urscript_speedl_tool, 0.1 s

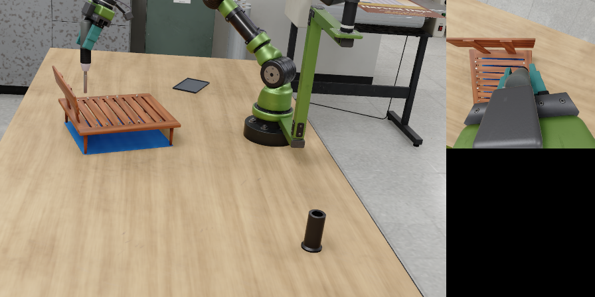R -368 491 1814, -36 89 -26, -60 0 80, 37. Camera 748, 4 40 92, 100 -10 0

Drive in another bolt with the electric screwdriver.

speedl(in_tool([0.000, 0.000, 0.000, 0.00, 0.00, 0.00]), a=5)
rq_move(183)
